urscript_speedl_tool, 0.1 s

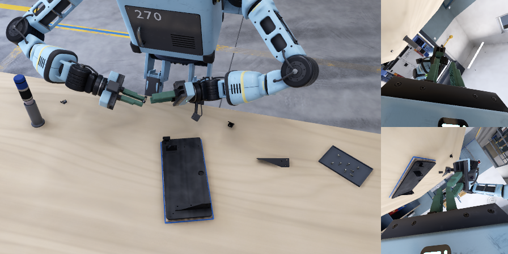R -162 803 884, 93 36 -12, 27 -41 87, 9. L -113 798 891, -93 -13 -36, 30 -83 -47, 26. Base. Camera 959, 0 72 69, 100 -1 0

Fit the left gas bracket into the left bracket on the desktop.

speedl(in_tool([0.000, 0.000, 0.000, 0.00, 0.00, 0.00]), a=5) # right
rq_move(235) # right
speedl(in_tool([-0.025, 0.042, -0.128, 0.00, 0.00, 0.00]), a=5) # left
rq_move(196) # left
set_base([0.000, 0.000, 0.00])
